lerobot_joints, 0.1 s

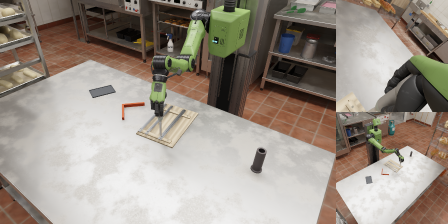R joints 59 -17 60 -82 -18, 709 43 173, 3 -2 -100, 87 49 2, 22, tips 15 20 124, 24 57 125, 6 57 125, -11 43 57. Torso joints 613. Base. Camera 1403 634 845, -63 -50 -59, -62 79 0
{"j1.pos": 58.7, "j2.pos": -17.4, "j3.pos": 59.7, "j4.pos": -82.2, "j5.pos": -18.0, "grip.pos": 22, "thumb_x.pos": 15.3, "thumb_y.pos": 20.5, "thumb_z.pos": 124.2, "index_x.pos": 23.5, "index_y.pos": 56.8, "index_z.pos": 124.8, "middle_x.pos": 5.9, "middle_y.pos": 57.1, "middle_z.pos": 124.8, "ring_x.pos": -10.8, "ring_y.pos": 43.5, "ring_z.pos": 56.9, "t1.pos": 613.3, "forward.pos": 0.0, "left.pos": 0.0, "turn_left.pos": 0.0}

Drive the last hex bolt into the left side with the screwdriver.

{"j1.pos": 58.4, "j2.pos": -17.4, "j3.pos": 60.1, "j4.pos": -82.3, "j5.pos": -18.4, "grip.pos": 7, "thumb_x.pos": 14.6, "thumb_y.pos": 40.5, "thumb_z.pos": 120.1, "index_x.pos": 21.6, "index_y.pos": 48.6, "index_z.pos": 121.8, "middle_x.pos": 6.1, "middle_y.pos": 50.8, "middle_z.pos": 122.1, "ring_x.pos": -10.1, "ring_y.pos": 43.1, "ring_z.pos": 56.2, "t1.pos": 613.4, "forward.pos": 0.0, "left.pos": 0.0, "turn_left.pos": 0.0}
